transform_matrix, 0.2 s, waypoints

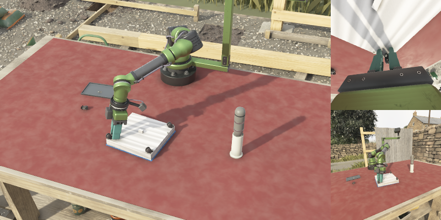R 528 -63 44, 15 -15 -98, 78 63 2, 20. Camera 1655 613 1116, -74 -31 -60, -37 93 -2
matrix: -0.612 0.778 0.146 0.528 0.763 0.628 -0.151 -0.063 -0.209 0.019 -0.978 0.044; gripper: 0.020

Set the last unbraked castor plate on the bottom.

matrix: -0.612 0.777 0.147 0.528 0.763 0.629 -0.151 -0.063 -0.209 0.020 -0.978 0.044
